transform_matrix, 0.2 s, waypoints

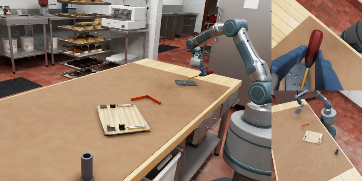R 482 -312 100, -45 -15 -88, -40 92 4, 30. Base. Camera -102 1410 609, 53 -77 -36, -81 -59 7
matrix: -0.801 -0.397 -0.448 0.482 -0.368 0.917 -0.155 -0.312 0.472 0.041 -0.881 0.100; gripper: 0.030
base: 0.000 0.000 0.000

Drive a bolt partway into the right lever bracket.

matrix: -0.807 -0.388 -0.444 0.483 -0.361 0.921 -0.149 -0.321 0.467 0.040 -0.884 0.078; gripper: 0.000
